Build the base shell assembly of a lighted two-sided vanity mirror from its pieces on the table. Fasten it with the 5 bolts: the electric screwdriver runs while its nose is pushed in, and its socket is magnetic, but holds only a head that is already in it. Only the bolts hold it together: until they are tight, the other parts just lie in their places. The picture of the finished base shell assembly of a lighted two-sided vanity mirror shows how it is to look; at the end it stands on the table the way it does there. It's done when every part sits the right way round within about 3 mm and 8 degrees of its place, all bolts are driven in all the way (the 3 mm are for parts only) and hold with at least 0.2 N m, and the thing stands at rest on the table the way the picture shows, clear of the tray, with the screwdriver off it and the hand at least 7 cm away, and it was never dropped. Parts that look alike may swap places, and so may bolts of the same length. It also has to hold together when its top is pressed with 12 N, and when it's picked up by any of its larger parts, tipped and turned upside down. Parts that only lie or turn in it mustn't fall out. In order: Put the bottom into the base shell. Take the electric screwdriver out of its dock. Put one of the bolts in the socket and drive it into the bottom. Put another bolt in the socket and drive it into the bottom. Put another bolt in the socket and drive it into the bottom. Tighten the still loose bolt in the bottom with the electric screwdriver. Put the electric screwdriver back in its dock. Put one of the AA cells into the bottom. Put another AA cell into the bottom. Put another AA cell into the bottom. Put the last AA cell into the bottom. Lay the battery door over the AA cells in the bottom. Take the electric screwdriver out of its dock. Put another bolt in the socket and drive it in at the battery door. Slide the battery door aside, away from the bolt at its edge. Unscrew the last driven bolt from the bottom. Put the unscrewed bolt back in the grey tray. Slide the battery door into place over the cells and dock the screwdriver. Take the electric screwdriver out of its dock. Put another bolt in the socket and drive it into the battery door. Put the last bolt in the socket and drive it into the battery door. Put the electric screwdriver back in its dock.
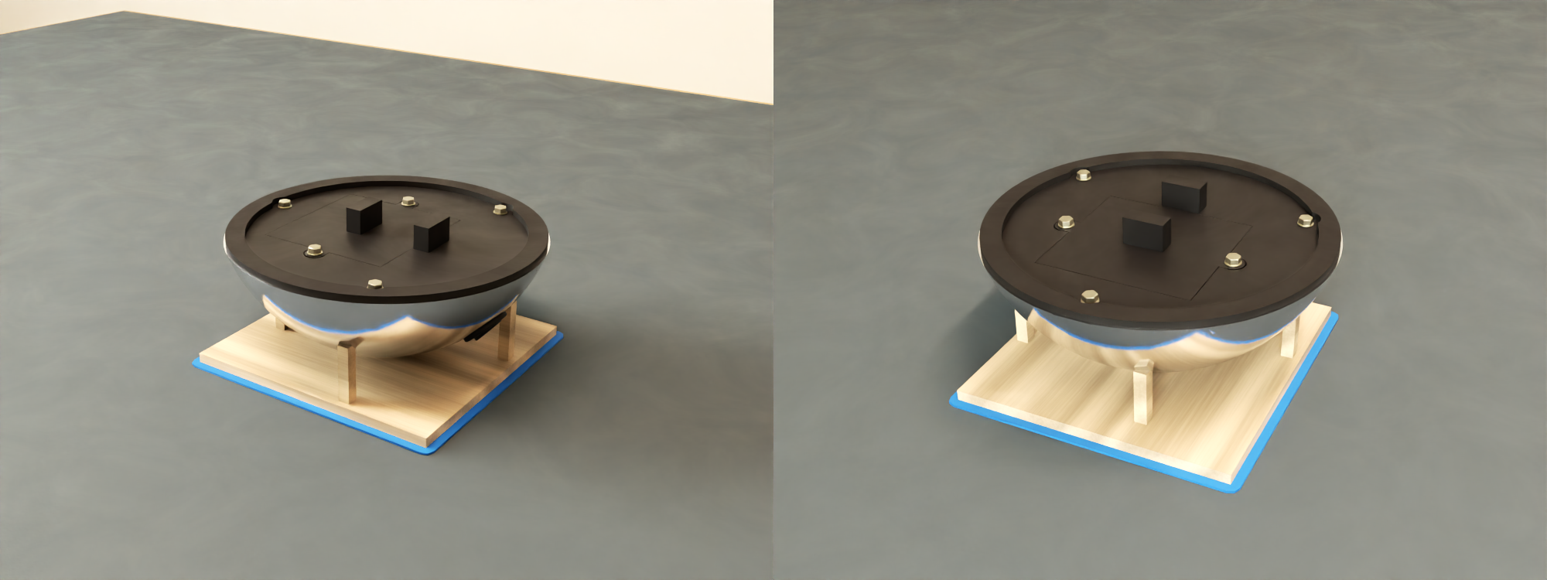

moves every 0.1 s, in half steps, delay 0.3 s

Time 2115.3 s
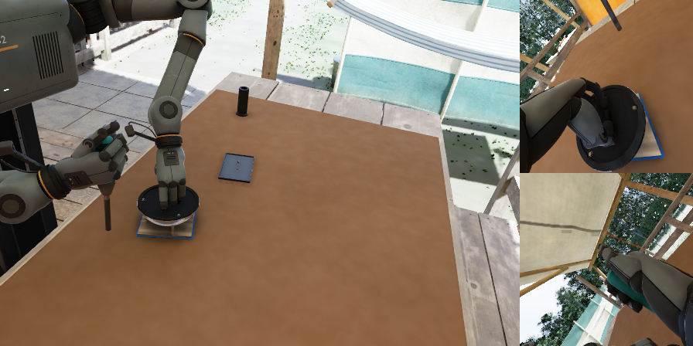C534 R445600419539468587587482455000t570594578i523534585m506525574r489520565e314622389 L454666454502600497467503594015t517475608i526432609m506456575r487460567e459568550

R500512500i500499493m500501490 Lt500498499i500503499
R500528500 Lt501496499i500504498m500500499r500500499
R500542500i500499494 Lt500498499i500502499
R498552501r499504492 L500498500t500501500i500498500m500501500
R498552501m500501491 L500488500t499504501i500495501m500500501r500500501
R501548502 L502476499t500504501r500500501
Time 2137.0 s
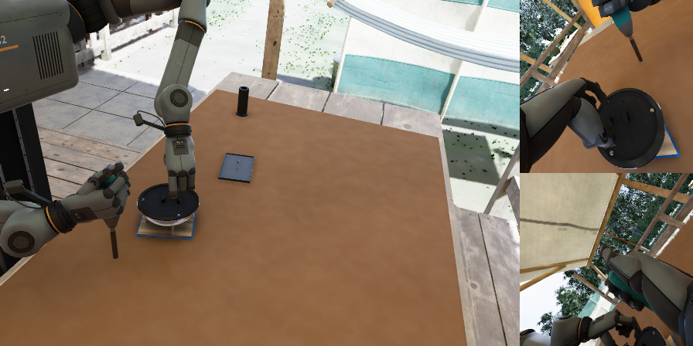C534 R445619419539469587587482455000t568594579i523534581m506526569r488522562e316626391 L459659454502600497467503594016t517477608i526431609m506456575r487460567e458560551

R501440502
R501448502
R500458500
R498472501
R499486503
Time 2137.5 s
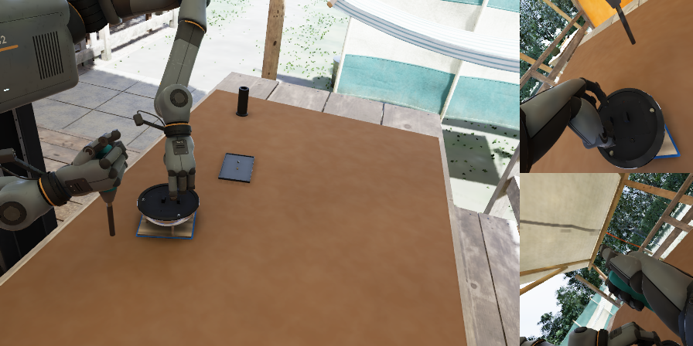C534 R445601419538469587587482455000t568594579i523534581m506526569r488522562e314622389 L459659454502600497467503594016t517477608i526431609m506456575r487460567e458560551

hold
hold
hold
hold
B500500501
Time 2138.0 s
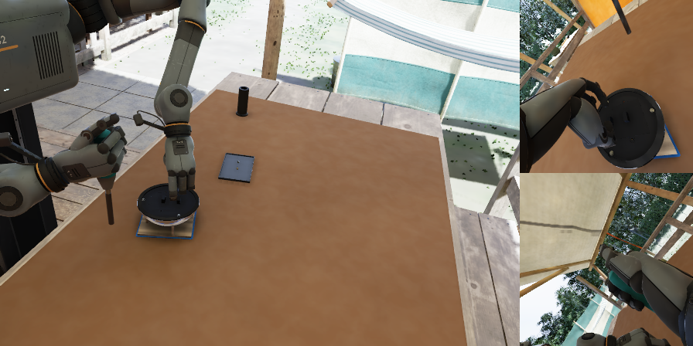C534 R445596419539469587587482455000t568594579i523534581m506526569r488522562e314621389 L459659454502600497467503594016t517477608i526431609m506456575r487460567e458560551

R501498504 L502500506 B501500507
R508498512498498501500 L505500513500496500500 B501500515
R518498521498494501500 L511500524500494500500 B502500525
R523498528498492501500 L513500531500494500500 B503500533
R523498530498492501500 L513500536500492500500 B504500541
R521498529498492501500 L510500533500492500500 B505500547
R516498526498494501500 L506498530500494500500 B505500553
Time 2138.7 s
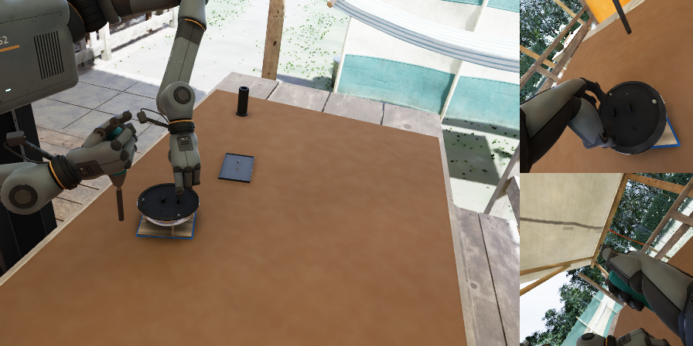C534 R450596425534469589590482460000t568594579i523534581m506526569r488522562e321622387 L462659461503600498461503592016t517477608i526431609m506456575r487460567e456560558

R513498525498494501500 L506500528500494500500 B506500559
R509498526498494501500 L504500528500494500500 B506500565
R509498526498496501500 L503500527500494500500 B507500571
R508498523498496501500 L500500523500496500500 B507501575
R505498520498496501500 L499498520500496500500 B508501579
